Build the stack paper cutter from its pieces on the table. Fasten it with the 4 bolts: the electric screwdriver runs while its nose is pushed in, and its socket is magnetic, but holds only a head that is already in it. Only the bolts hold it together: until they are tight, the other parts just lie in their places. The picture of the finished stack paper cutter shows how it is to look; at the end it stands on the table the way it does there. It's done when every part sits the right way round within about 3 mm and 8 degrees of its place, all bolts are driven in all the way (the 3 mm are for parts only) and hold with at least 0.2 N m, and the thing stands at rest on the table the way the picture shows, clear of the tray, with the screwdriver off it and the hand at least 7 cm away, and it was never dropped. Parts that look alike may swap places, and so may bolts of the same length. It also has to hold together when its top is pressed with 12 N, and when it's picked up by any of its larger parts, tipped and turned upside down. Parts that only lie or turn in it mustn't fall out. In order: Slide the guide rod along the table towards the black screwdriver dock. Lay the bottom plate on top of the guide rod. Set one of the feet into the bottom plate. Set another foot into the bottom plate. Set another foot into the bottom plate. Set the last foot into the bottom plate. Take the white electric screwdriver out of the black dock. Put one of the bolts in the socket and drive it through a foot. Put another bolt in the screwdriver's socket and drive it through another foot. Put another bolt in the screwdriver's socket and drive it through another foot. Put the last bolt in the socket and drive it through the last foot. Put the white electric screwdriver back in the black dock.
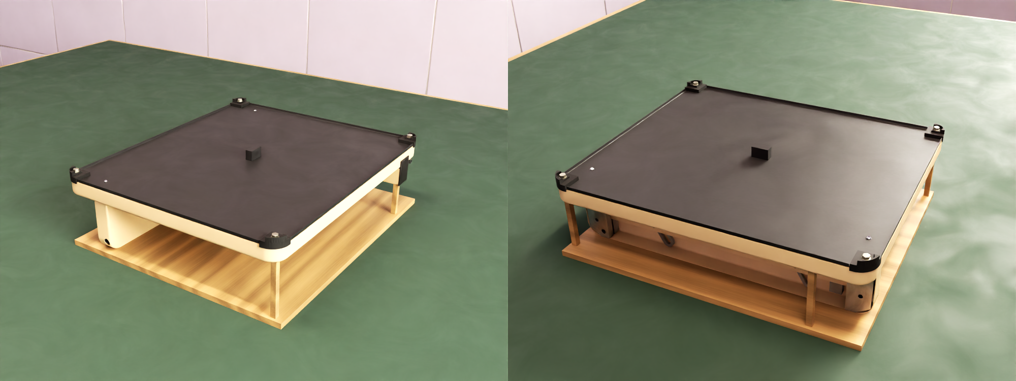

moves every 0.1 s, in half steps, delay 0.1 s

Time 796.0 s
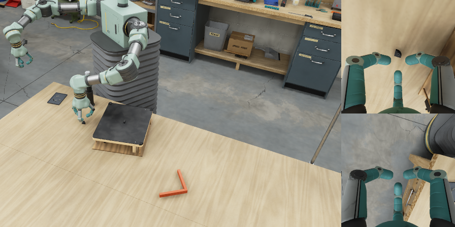C538 R286759688503598519579510439024t500480633i518510633m483510632e316682737 L400780587501600500587499549033t500525633i521488633m479488632e464693581

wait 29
L501500502
L501510502
L500524504499498503500
L501538506
L501546506
L502546504
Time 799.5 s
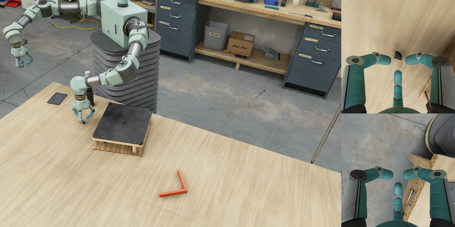C538 R286759688503598519579510439024t500480633i518510633m483510632e316682737 L400784588500600500587500550033t500525633i521488633m479488632e463696581

L502538504
L502524504
hold
hold
Lt500495500i495503500m504503500
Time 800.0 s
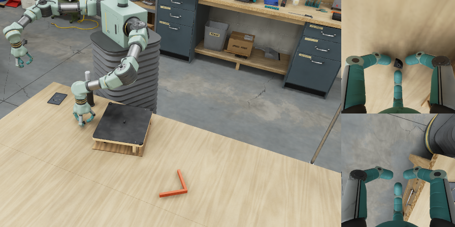C538 R286759688503598519579510439024t500480633i518510633m483510632e316682737 L400791588500600500587500550033t500525633i521488633m479488632e463699582

hold
hold
Lt500496500i495503500m504502500
Li495503500m504502500
Lt500496500i495503500m504502500
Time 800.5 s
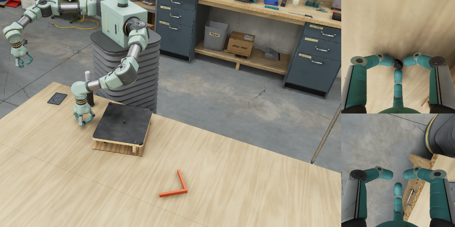C538 R286759688503598519579510439024t500480633i518510633m483510632e316682737 L400791588500600500587500550021t500519633i515491633m484491633e463699582

Lt500496500i495503500m504502500
Lt500496500i495503500m504502500
Lt500496500i500500499m500500499
Lt500499498i497502497m503502498
Lt500497497i494503495m505503496
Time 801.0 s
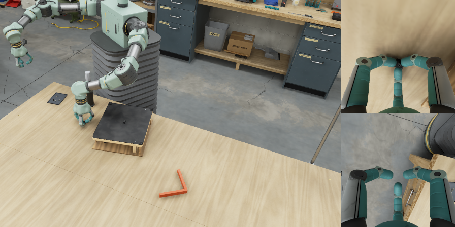C538 R286759688503598519579510439024t500480633i518510633m483510632e316682737 L400791588500600500587500550013t500515633i512493633m486492633e463699582

Lt500496496i492505494m508505495
hold
hold
Li493504496
hold
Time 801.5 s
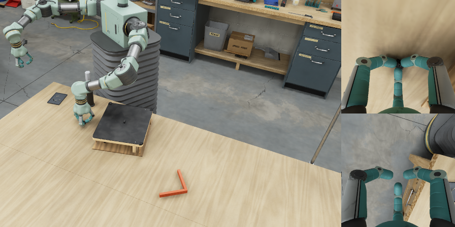C538 R286759688503598519579510439024t500480633i518510633m483510632e316682737 L400791588500600500587500550011t500515632i510494632m487493632e463699582

hold
Li494504496
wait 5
L502492499
L502482499
L501468497m507504495
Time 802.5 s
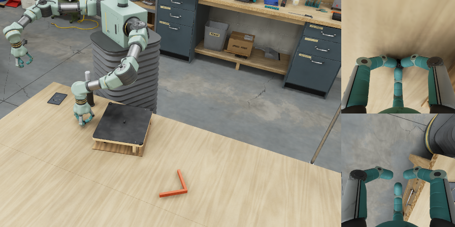C538 R286759688503598519579510439024t500480633i518510633m483510632e316682737 L400790588500600500587500550011t500515632i510494632m487493632e463699582

L502452499
L502448499
L503450501
L503462503
hold
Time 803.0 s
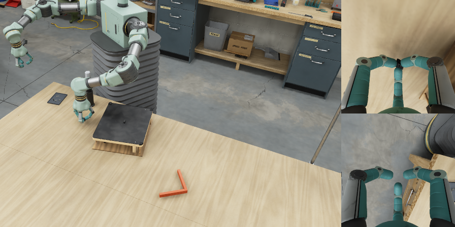C538 R286759688503598519579510439024t500480633i518510633m483510632e316682737 L400783587499600500587501550011t500515632i510494632m487493632e465694581

hold
L501494502
hold
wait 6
Lm508504494
hold
